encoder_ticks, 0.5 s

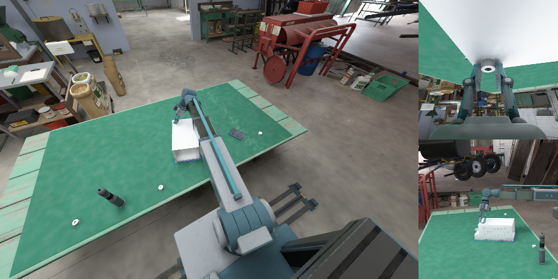R joints 9 93 113 110 28 -83 110, 778 -8 153, 24 43 -87, -87 50 1, 25. Torso joints 580. Base. Head -28 50. Camera 23 133 806, 57 -31 -76, -47 -88 0
2150,3111,113,110,2366,1102,3300,25,580,0,0,2048,1727,2612

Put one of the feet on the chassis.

2150,3110,113,110,2366,1103,3300,40,580,0,0,2048,1727,2612
